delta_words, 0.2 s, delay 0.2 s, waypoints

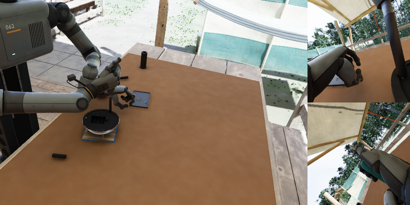R -119 442 935, 12 -31 94, 96 -19 -18, 0, tips 71 94 78, 24 39 86, 6 33 78, -12 29 72. L -45 668 971, 63 74 -21, -77 57 -29, 1, tips 17 -34 107, 25 -59 109, 6 -43 75, -13 -40 67. Base. Camera 1478, 6 55 83, 99 -10 0

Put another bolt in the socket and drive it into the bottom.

R down 6 tipnear 1t496501501i500499493m500501493r500501495 L near 1 tipaway 0 close 1t500500500i500500500m500500500r500500500 B500500500
